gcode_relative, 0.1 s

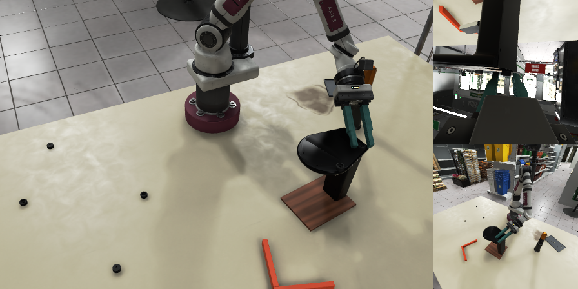R 446 161 210, 85 -32 -42, 35 94 0, 26. Camera 937 -445 871, -65 32 -69, 42 91 2

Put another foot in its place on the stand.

G91 G1 X-0.4 Y-0.9 Z6.0
